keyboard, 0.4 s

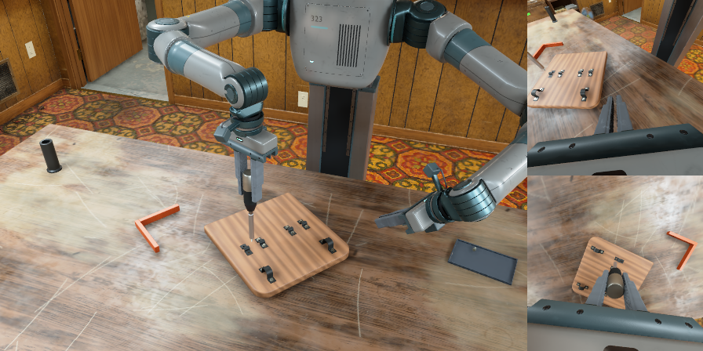R -40 645 865, 0 100 1, -74 -1 67, 31. L 285 759 891, -48 68 56, 76 0 66, 7. Base. Camera 857, -1 57 82, 100 1 0

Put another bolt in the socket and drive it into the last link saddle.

R> a3 f5 x9 L> d22 f9 s5 k7 e26 l2
